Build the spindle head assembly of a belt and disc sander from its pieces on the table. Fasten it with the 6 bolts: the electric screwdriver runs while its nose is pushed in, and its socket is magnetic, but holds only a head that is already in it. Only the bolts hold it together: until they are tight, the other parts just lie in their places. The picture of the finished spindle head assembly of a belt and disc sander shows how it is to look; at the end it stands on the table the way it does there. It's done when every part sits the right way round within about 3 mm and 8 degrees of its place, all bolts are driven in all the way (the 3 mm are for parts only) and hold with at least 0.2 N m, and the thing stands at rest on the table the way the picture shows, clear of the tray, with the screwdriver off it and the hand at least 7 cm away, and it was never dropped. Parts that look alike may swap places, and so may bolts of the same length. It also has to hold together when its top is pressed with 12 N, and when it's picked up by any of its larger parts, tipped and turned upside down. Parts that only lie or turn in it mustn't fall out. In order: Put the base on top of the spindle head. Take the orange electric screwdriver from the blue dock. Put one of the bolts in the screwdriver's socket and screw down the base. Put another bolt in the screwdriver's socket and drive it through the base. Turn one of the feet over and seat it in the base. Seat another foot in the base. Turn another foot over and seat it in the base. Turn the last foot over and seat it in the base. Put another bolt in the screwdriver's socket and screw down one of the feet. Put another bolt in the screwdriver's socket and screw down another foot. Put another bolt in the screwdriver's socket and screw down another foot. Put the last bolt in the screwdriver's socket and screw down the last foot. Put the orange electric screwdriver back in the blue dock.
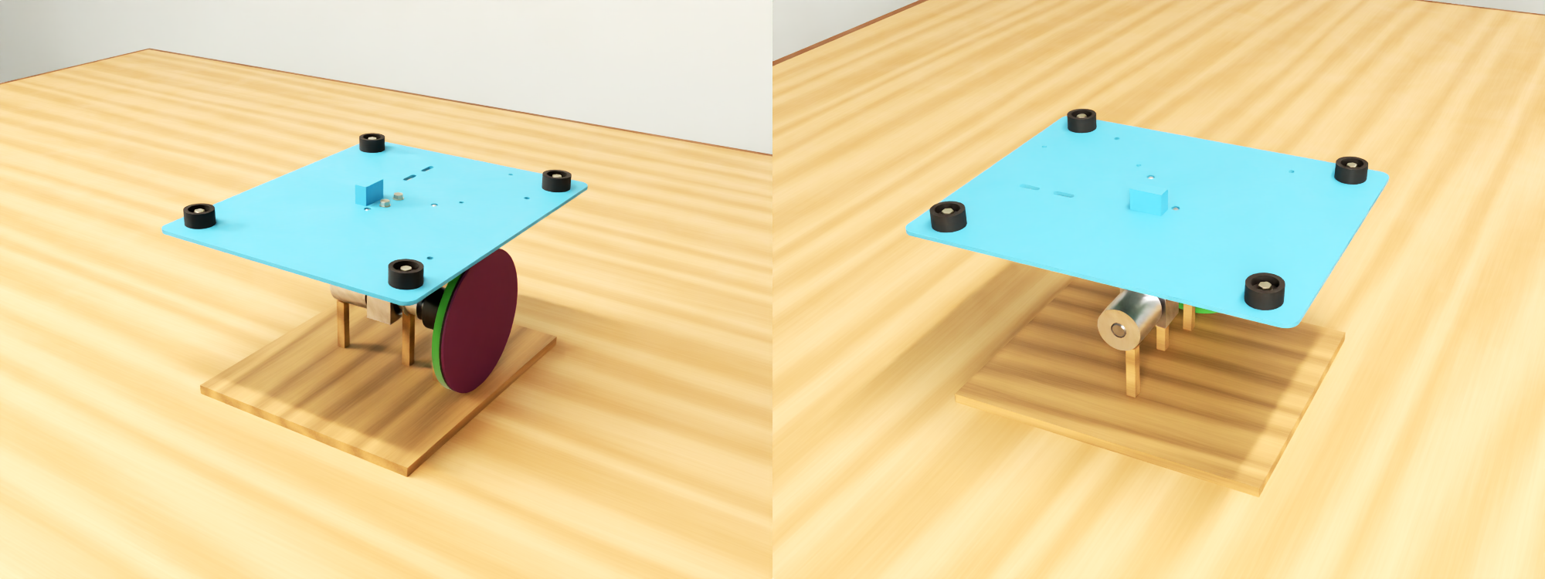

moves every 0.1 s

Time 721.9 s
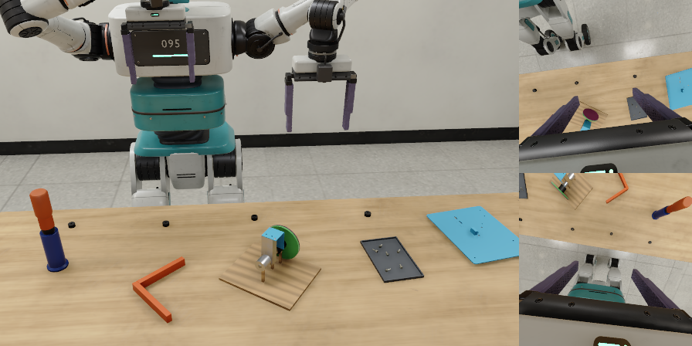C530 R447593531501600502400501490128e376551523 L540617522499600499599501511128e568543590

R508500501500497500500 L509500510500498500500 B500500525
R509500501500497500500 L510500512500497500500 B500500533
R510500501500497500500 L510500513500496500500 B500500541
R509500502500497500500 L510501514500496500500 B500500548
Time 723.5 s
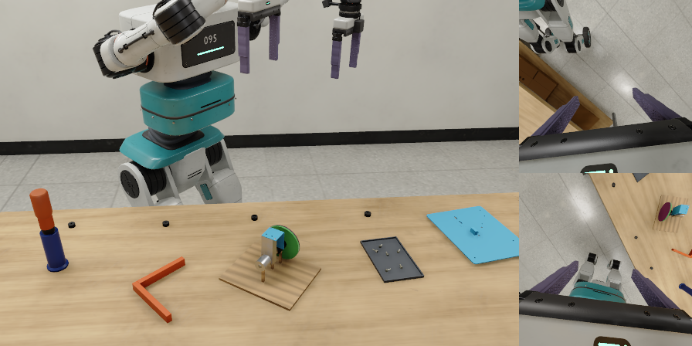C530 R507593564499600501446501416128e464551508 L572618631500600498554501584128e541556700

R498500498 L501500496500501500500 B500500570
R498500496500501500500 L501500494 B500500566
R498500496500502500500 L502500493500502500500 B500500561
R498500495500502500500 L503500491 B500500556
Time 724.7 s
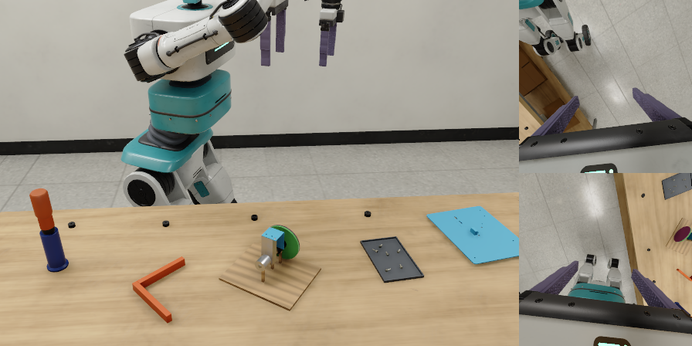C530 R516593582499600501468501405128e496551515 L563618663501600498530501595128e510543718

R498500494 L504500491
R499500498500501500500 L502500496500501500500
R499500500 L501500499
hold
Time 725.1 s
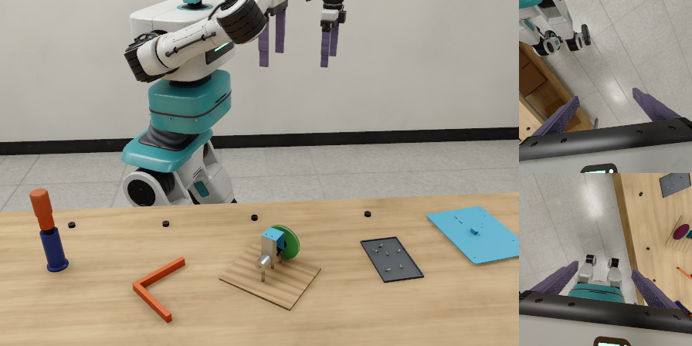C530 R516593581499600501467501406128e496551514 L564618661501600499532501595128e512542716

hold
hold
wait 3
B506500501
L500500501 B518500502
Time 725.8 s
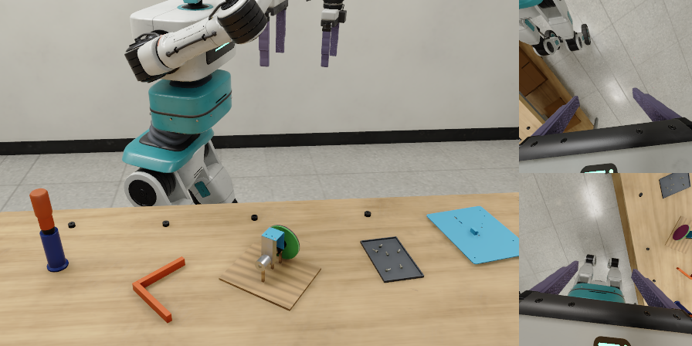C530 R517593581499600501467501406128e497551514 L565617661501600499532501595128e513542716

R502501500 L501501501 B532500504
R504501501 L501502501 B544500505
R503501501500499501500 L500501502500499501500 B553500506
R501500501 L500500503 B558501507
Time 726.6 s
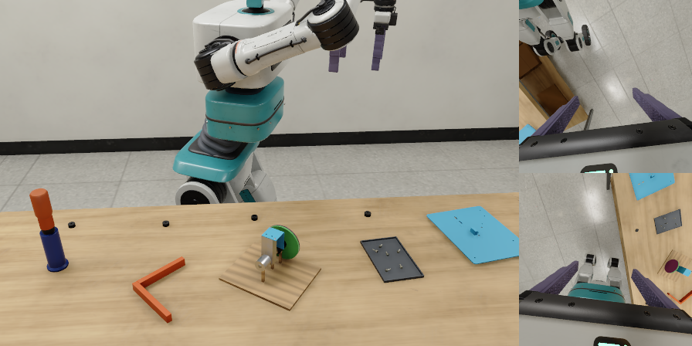C530 R560593570498600501471501404128e542551503 L604618653500600499527501596128e550543706

R499500500 L499499499 B533500504
R498500500500500499500 L500499499 B520500503
R498499499 L500499498 B507500501
R497499498500501499500 L500499497500501499500 B500500495
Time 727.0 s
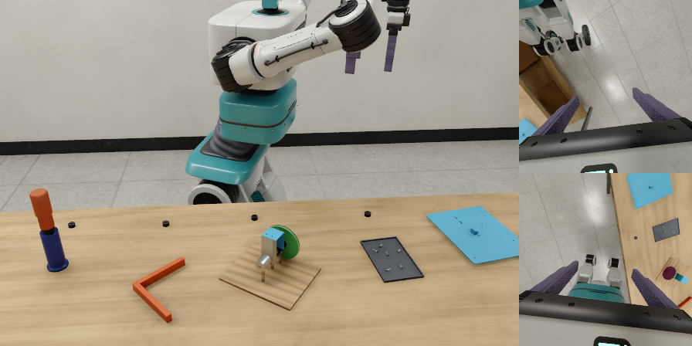C530 R569593568499600501472501404128e553552500 L613617650500600499527501596128e559542702

R497499496500502500500 L502500493500502499500 B498500487
R498500493500503500500 L505501488500503500500 B500500479
R498501491500503500500 L507500485500503500500 B501500471
R497500491500503500500 L506500485500503500500 B501500463
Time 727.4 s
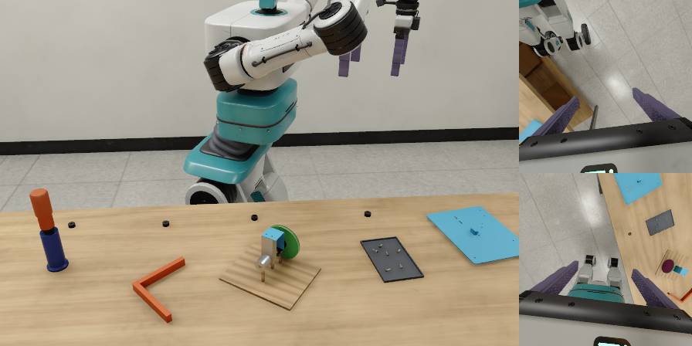C530 R566593559499600501461501408128e545552494 L619618636500600499538501593128e568540694

R496499492500504500500 L505500485500504500500 B500500456
R495500492500504500500 L505499485500504500500 B500500449
R495500493500503500500 L503500486500503500500 B500500443
R496500493500503500500 L502500487500503499500 B500500437
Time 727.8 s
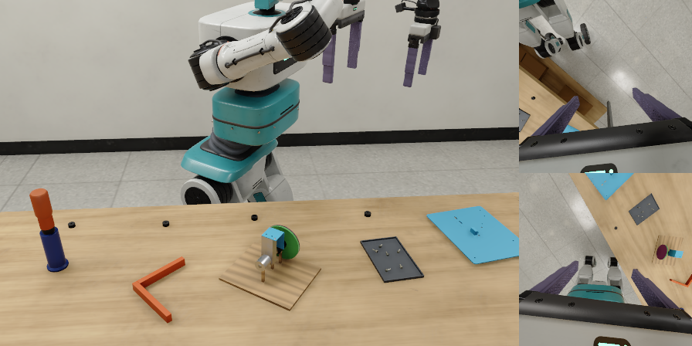C530 R558593547500600501444501417128e526552485 L624618612500600499555501584128e586538675

R496500494500502500500 L502500488499503499500 B500500433
R495500495500502501500 L501500489499502500500 B500500429
R496500496500502501500 L500500490 B500500425
R497500497500502500500 L499500491500502500500 B500500422
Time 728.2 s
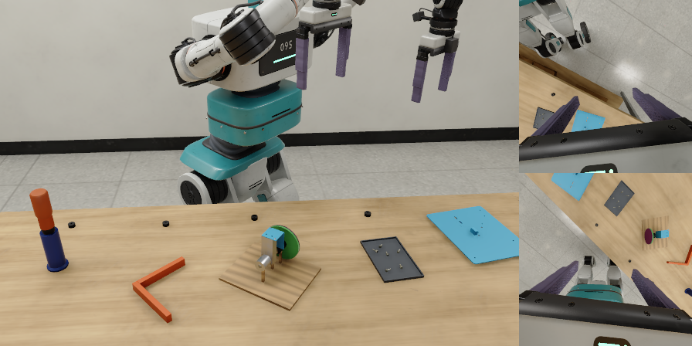C530 R542593530500600501423501437128e499552479 L624618574500600499576501565128e602537649

R497500498 L499499493 B500500421
R497500499500501500500 L499499496 B500500420
L500500498 B500500420
B500500421
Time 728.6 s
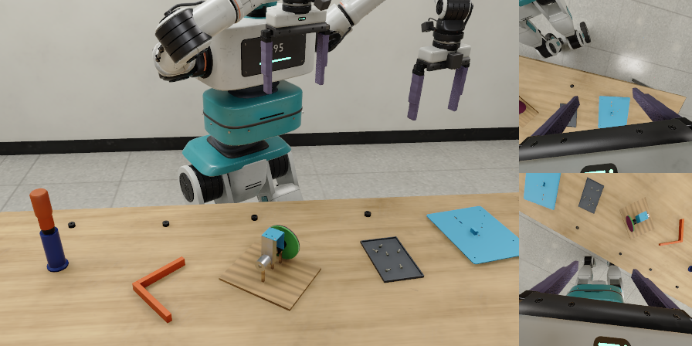C530 R524593520500600502409501459128e470552481 L615617540499600499590501543128e612536618

L500500501 B500500423
R501500500 L501500503 B500500426
R503500501500499500500 L502500504 B500500429
R504500501 L503500505499499500500 B500500433
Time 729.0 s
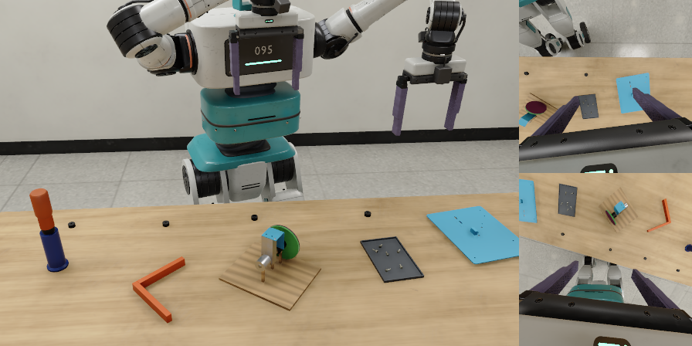C530 R507593516501600502402501480128e445552489 L600617515499600499598501521128e615536591

R504500501500498500500 L505500506500498500500 B500500438
R505500501500498500500 L506500508500498500500 B500500444
R507500501500498500500 L507500509500498500500 B500500450
R508500501500497500500 L508500509500497500500 B500500457
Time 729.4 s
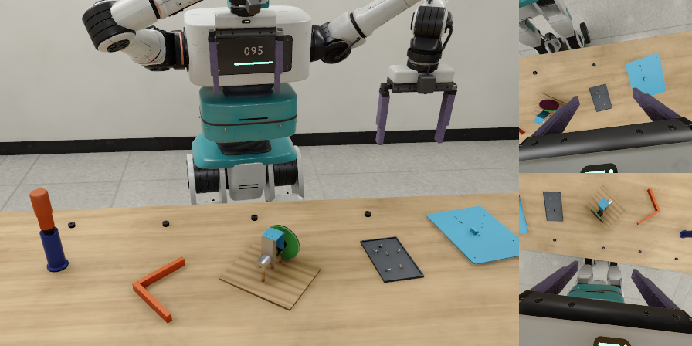C530 R497593515501600502400501494128e429552500 L589617502499600499600501508128e615537573

R508500500500497500500 L509500510500497500500 B500500465
R508500500500497500500 L510500511500497500500 B500500473
R509500500500497500500 L511500511500497500500 B500500480
R509500500500497500500 L511501511500497500500 B500500488
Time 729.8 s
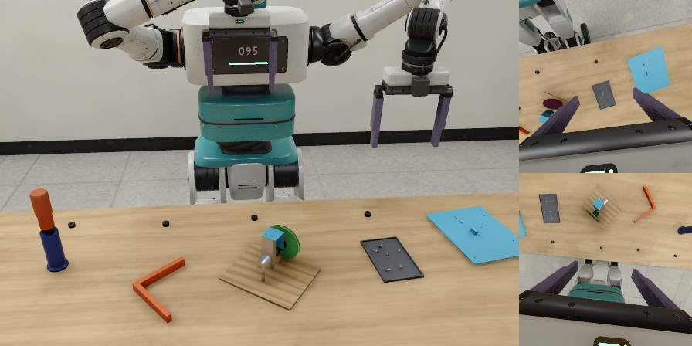C530 R494593515501600502400501497128e425552505 L586617499499600499600501505128e616539567

R509500501500496500500 L511500511500496500500
R509500501500496500500 L511500511500496500500
R507500500 L508500509500498500500
R504500500499499500500 L505500505500499500500
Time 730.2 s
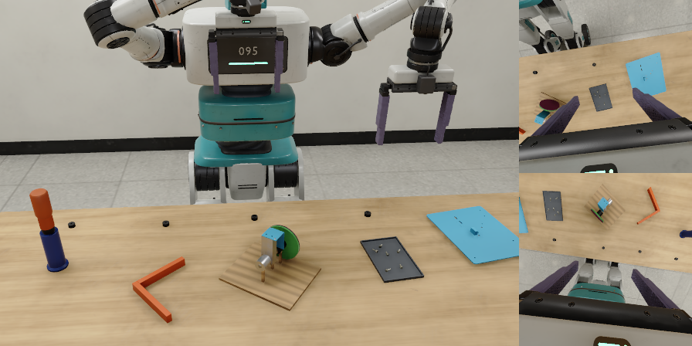C530 R497593515501600502400501493128e428552505 L590618503499600499600501509128e619542572

hold
hold
hold
hold
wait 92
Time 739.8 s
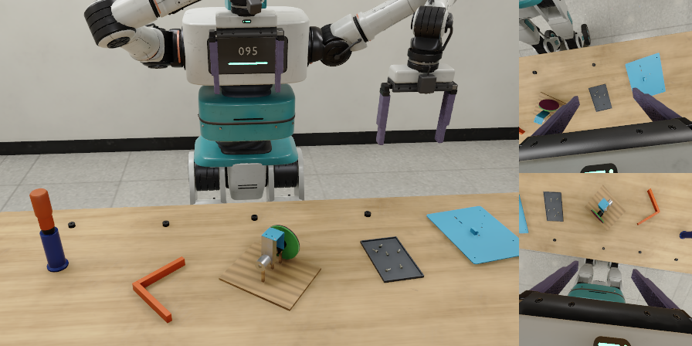C530 R498593515501600501400501492128e428552505 L590617503499600499600501509128e619542573

L502500499499500500500
L506501496498499499500
L511502493496499498500
L515503491494499497500
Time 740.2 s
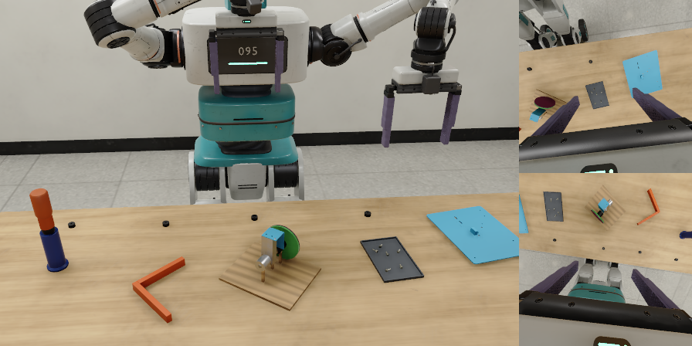C530 R498593515501600501400501492128e428552505 L594618501501600494599499510128e620543574

L519503488493499495500e502500507
L523503485491499494500
L527503484490499494500e503503510
L530502482489499493500
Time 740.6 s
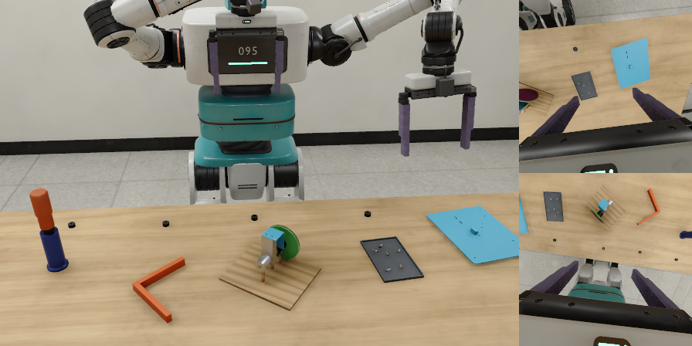C530 R498593515501600501400501492128e428552505 L605620495510598481599492513128e622544577

L533500480487500492500e504506512
L534500480486501491500
L535499479485502490500e506509514
L535497478485503490500e506508514
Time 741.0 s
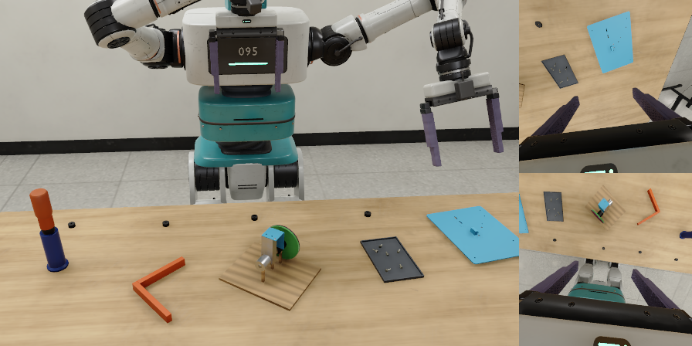C530 R498593515501600501400501492128e428552505 L620620485522589460597482513128e624548583

L532496478485505490500e506510514
L528495478484507489500
L524494478484509488500e506515514
L517493478484511488500
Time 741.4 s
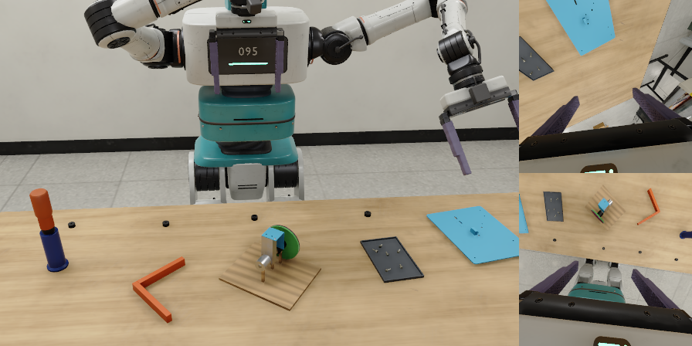C530 R498593515501600501400501492128e428552505 L631618477529575440595470508128e627554589

L508493478485513488500
L499493478485515488500
L491491479485518488500
L482488479485521487500
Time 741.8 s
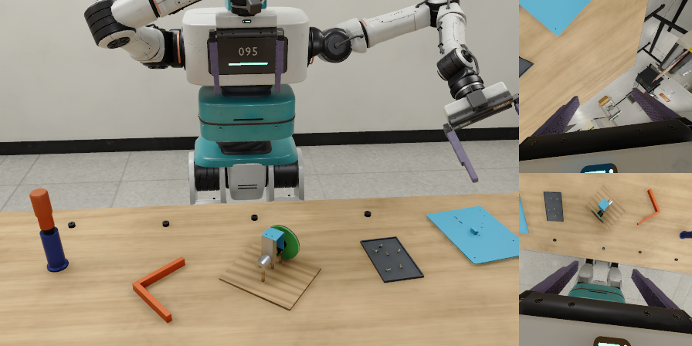C530 R498593515501600501400501492128e428552505 L630614467522550416587451493128e629561593

L474485481485523486500
L466482483485524485500
L461478487486526483500
L459478492487527480500
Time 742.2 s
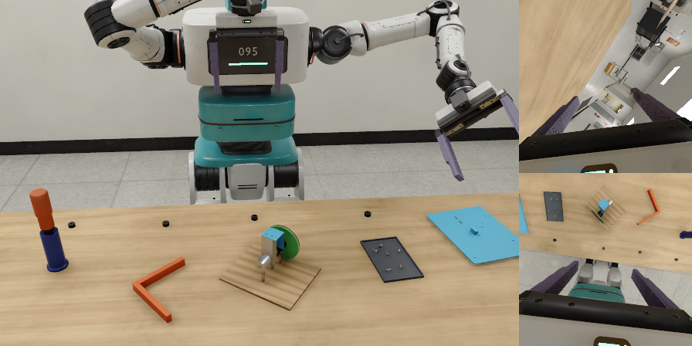C530 R498593515501600501400501492128e428552505 L615607460496528404565428476128e631569596

L459480498487527478500
L460485504488527477500
L462493510491527476500e501509502
L467502515494526474500e501508502
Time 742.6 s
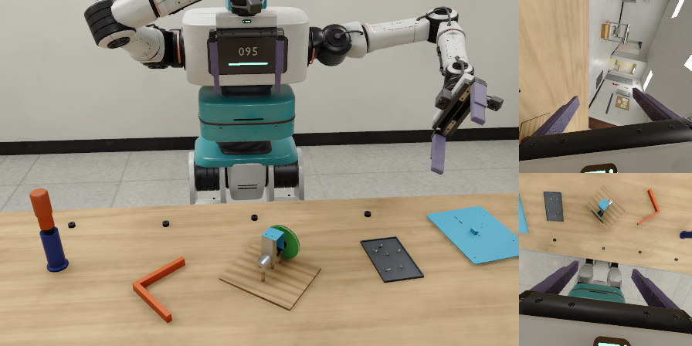C530 R498593515501600501400501492128e428552505 L600602462468520407528409470128e632573597

L473512518496525473500
L481520521498524472500e501508500
L489529523501522472500e501509501
L498534524503519472500e501508500
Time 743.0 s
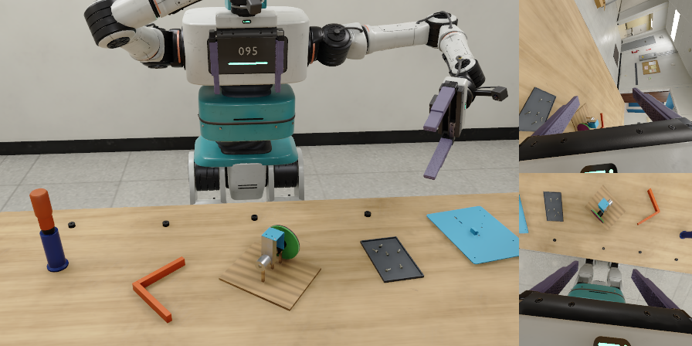C530 R498593515501600501400501492128e428552505 L592612473448540425470409472128e632577598

L507538524505518472500
L516539524507516473500e501506498
L523539524509513474500
L530535523509510475500e501506499
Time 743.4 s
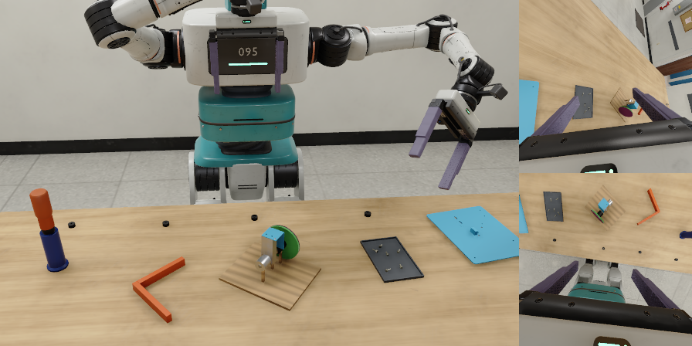C530 R498593515501600501400501492128e428552506 L599627482453565440434429475128e632579597

L534532523510509476500
L537527521510507478500e501506498
L539523521510505480500
L539518520510504481500
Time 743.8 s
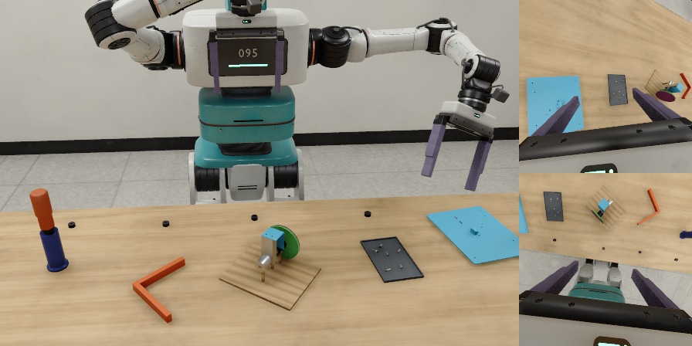C530 R498593515501600501400501492128e428553506 L618640493476587458410463475128e632581597

L538514519510502482500e501504497
L534510517509501484500
L531507515508501487500
L527505513507500489500
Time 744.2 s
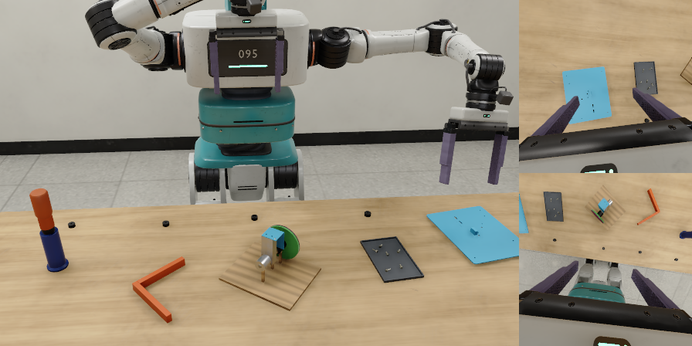C530 R498593515501600501400501492128e429553506 L633643500496595470404488474128e632582596

L523503511505500490500
L519501509504500492500
L514500507504499494500e501504499
Re499497498 L508500504
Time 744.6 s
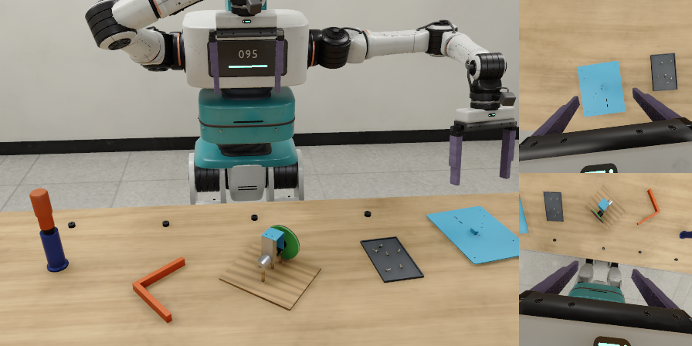C530 R498593515501600501400501492128e429553506 L640644504506597476404499473128e632582596

L503500502501500499500e500502500
Re499498499
L500501500e500505500
Re499498499
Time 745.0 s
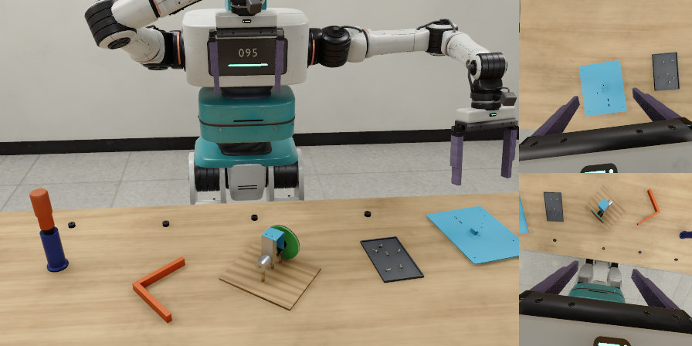C530 R498594515501600501400501492128e429553506 L641644504507597477404500473128e632582596

Le500505500
L500499500
hold
R498498499500503500460e495495502 L500501499500500500460
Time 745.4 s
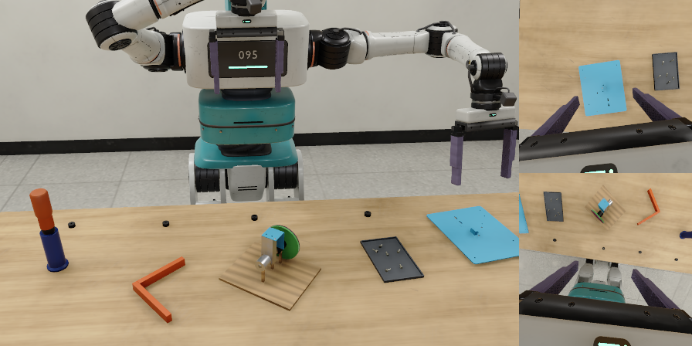C530 R498593515501600501400501493128e429553506 L641644504507597476404500473128e632583596

R493498497500507499460e487490506 L501507498500500500460
R484496494499515498460e473483514 L501516496500500500460
R475493491499525497500e459477523 L501526495
R468490488500532495463e453480527 L501531493
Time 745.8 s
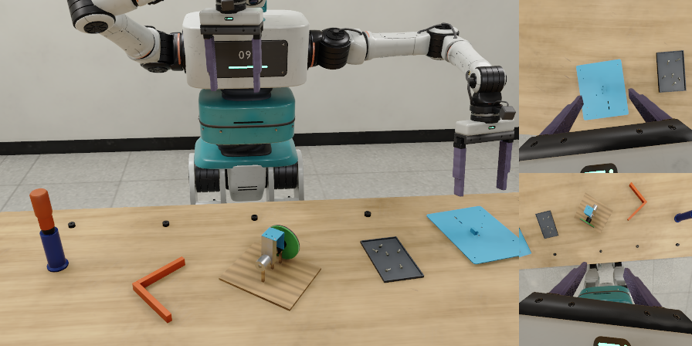C530 R488591512505600499403505523077e417546512 L641653502507597477404500473098e633584594

R463489484501537494500 L502532491499500499460
R461489482501540494500 L503528492500500499460
R462490484502541494500e459503523 L502519493500500500460
R462492485503541493500 L501510496499500500460
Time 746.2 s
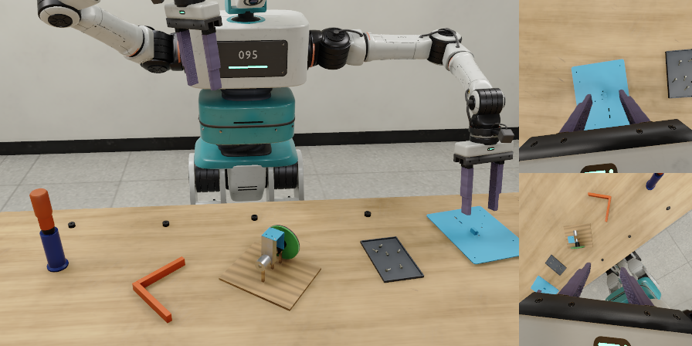C530 R470586505514599496435512575070e397545522 L642663499507597477404500473054e633586589

R462493484503540493500 L500504499499500500460
R461495483504540493500
R460496484505540493500e470512524
R459497485506540492500
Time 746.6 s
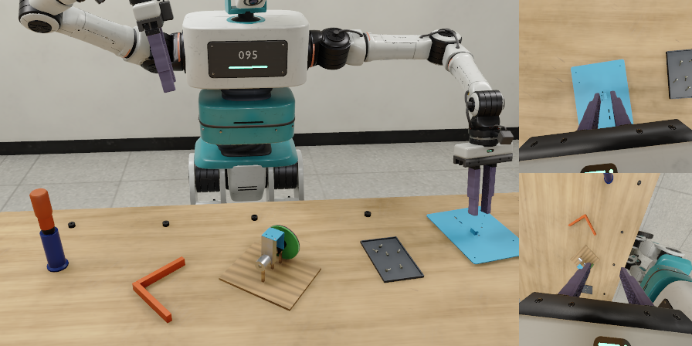C530 R455585500521597493485511598070e382551533 L642664499507597476404500473025e633586589

R459498486507540492500 L500499500
R459499486508539492500
R460499485509539492500
R460500485509539492500e484513519
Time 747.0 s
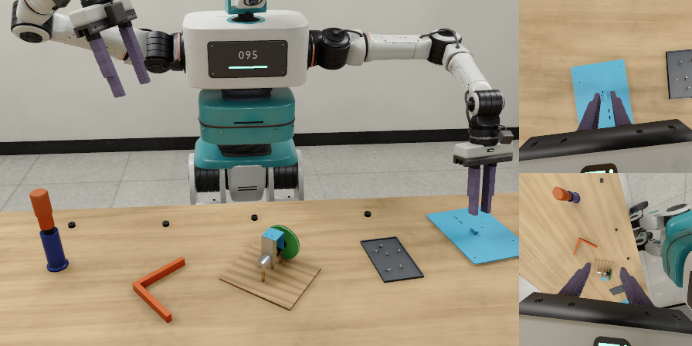C530 R437584495529595489546496589070e372559541 L642664499507597476404500473025e633586589

R459502485510539491500
R460503485510539491500
R462506485511538491500
R465509485512537490500
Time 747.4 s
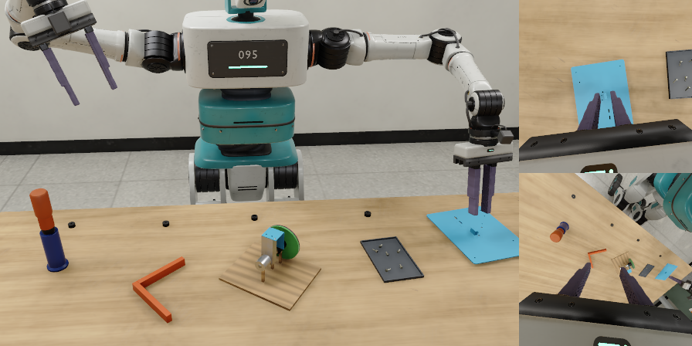C530 R419586489536592485588471539070e366565548 L642664499507597476404500473025e633586589

R467513485513537490500
R471519486514537490500
R474524488514537489500
R475529489515537489500
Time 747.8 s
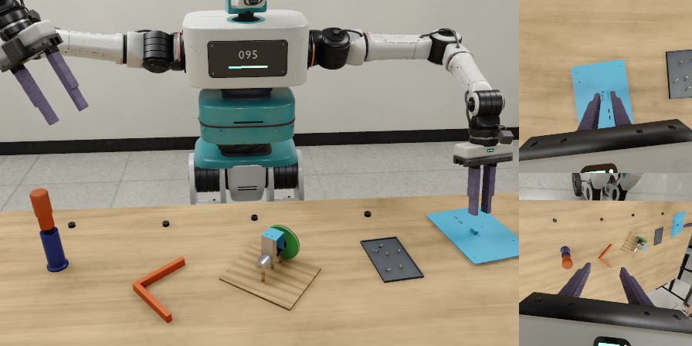C530 R409593483542589483588456485070e363572553 L642664499507597476404500473025e633586589

R476531490516536489500
R477532491517536489500
R479534491517536488500
R480536491518535488500
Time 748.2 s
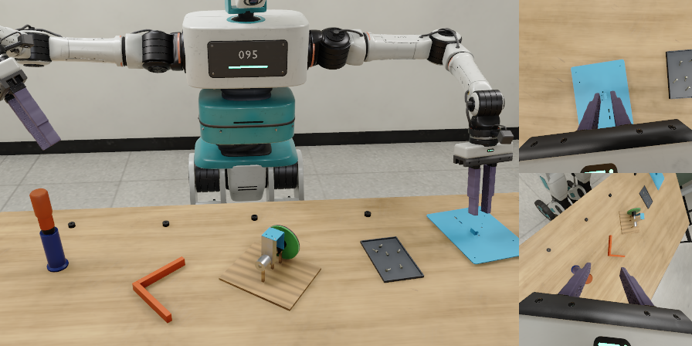C530 R399609477549585481549455426070e360579558 L642664499507597476404500473025e633586589

R481537492519534488500
R480536491519534487500
R478536490519533487500
R479534491519531488500
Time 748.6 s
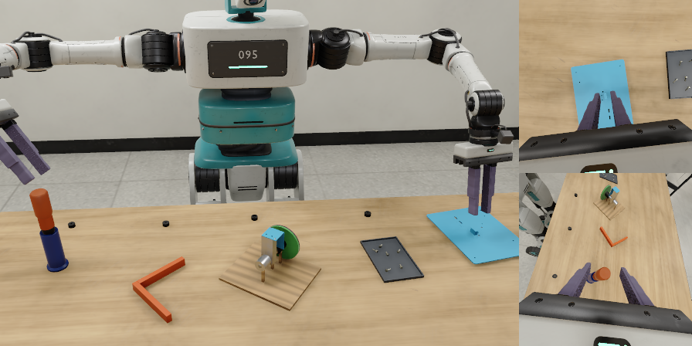C530 R390623472555581480503474404070e360583559 L642664499507597476404500473025e633586589

R483530492518528489500
R488523493514522491500
R492516496510514494500
R495509499506508497500
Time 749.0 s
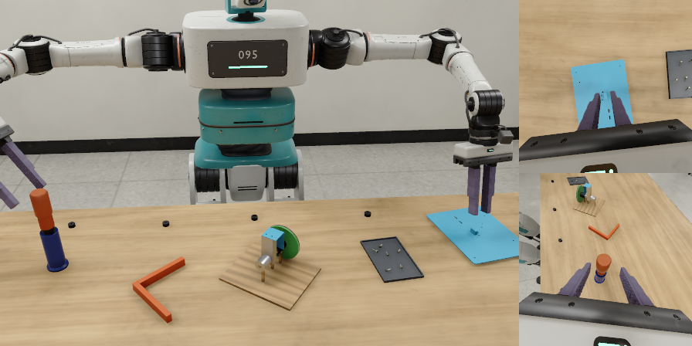C530 R384633468559578479468498405070e360584557 L642664499507597476404500473025e633586589

R498504500
hold
hold
hold
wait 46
